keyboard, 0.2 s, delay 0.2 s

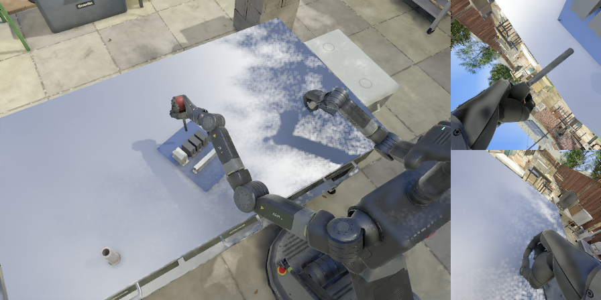R 445 1192 931, -5 100 3, -37 -4 93, 0, tips 17 39 106, 20 52 108, 6 45 63, -10 43 56, -22 42 51. L -191 1020 763, -99 16 -1, -2 -18 -98, 0, tips 35 -63 103, 20 -36 70, 5 -35 70, -9 -30 65, -21 -29 64. Base. Camera 1244, 4 87 50, 100 -4 0

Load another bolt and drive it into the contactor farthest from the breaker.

R> a13 s22 i1 q12
